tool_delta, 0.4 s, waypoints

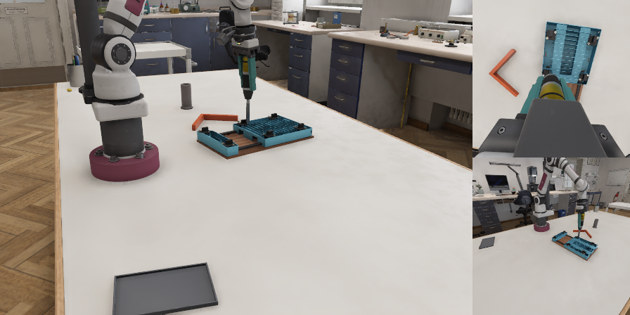R 36 269 1236, 9 99 7, 58 1 -82, 33. Camera 1186, 0 38 93, 100 0 0

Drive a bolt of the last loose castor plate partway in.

R500500503499500500467
